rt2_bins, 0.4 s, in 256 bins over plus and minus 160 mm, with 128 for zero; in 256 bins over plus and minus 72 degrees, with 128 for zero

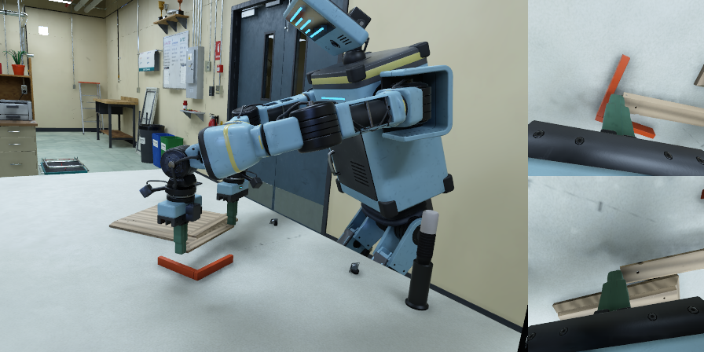R 466 60 52, 0 1 -100, 63 78 1, 0. L 625 256 56, -1 -1 -100, -62 -78 1, 0. Base. Camera 677 1126 419, -27 -94 -20, -96 26 6

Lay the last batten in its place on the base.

0 128 128 128 128 128 128 254 128 128 128 128 128 128 255 157 73 129
